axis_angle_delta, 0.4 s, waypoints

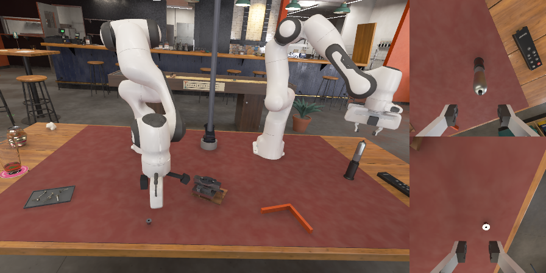R 586 -207 101, -1 0 -100, 99 15 -1, 30. L 273 708 257, -1 0 -100, 50 87 0, 55. Camera 1167 -93 597, -91 5 -41, 3 100 6

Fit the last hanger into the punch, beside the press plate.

right position: 2.7 -3.2 -3.8; rotation: -0.03 -0.03 -1.00 8.9
